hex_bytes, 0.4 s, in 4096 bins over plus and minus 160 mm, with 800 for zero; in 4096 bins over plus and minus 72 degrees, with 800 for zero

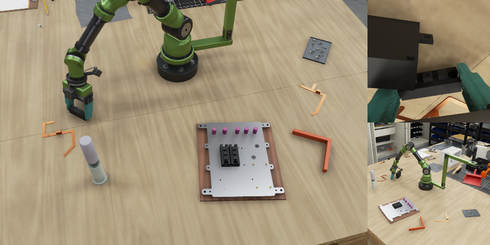R -378 1008 823, -12 97 -21, 86 0 -51, 76. Camera 1033, 0 79 61, 100 0 0

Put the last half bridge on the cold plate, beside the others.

7DB87C68D7D68DF6FF4B1
